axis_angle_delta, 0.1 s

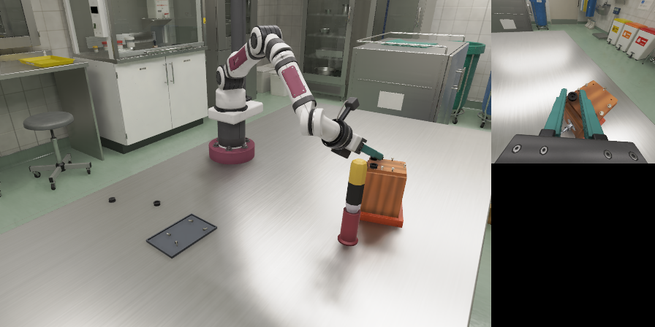R 523 -65 163, 37 79 -49, 91 -42 0, 24. Camera 745 -935 530, -53 73 -43, 81 59 0

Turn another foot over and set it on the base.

position: -0.3 -0.5 1.1; rotation: -0.86 0.33 -0.40 0.1
